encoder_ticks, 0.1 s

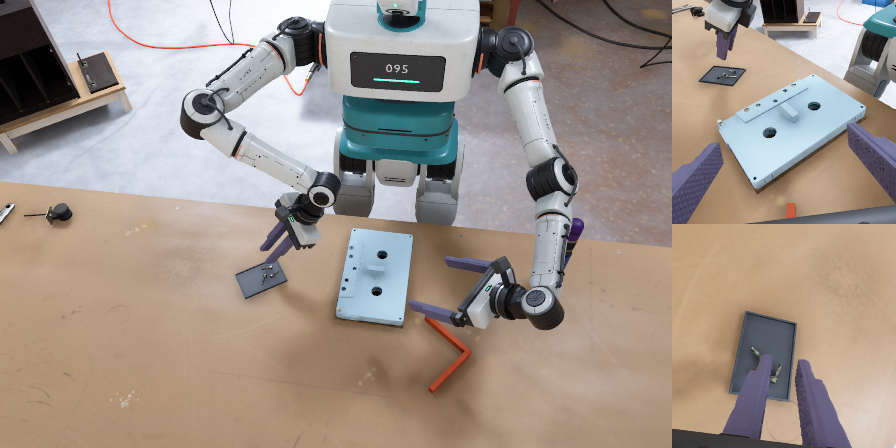R joints 93 32 -118 112 -113 97 135, 428 -273 83, 16 -57 -81, -81 -55 22, 25. L joints 63 22 -46 41 106 -108 79, 506 123 155, -43 -73 -53, -86 51 0, 128. Torso joints 356. Base. Camera 1151 72 1210, -59 -14 -80, -16 99 -5
3107,2410,702,3317,765,3155,3584,25,2768,2299,1520,2517,3256,818,2945,128,356,0,0,2048

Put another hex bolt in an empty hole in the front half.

3081,2390,692,3308,740,3192,3703,25,2769,2299,1520,2516,3256,818,2944,128,356,0,0,2048
